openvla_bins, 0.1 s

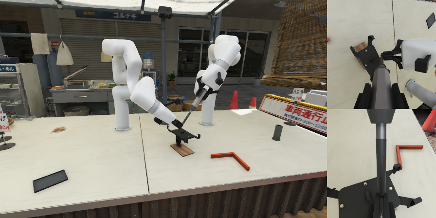R 75 79 849, 77 56 32, 18 29 -94, 2. L 198 -77 825, -52 84 15, -85 -49 -19, 30. Camera 491, 2 -96 -29

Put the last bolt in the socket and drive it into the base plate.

128 128 128 128 128 128 0 125 126 127 134 120 121 0
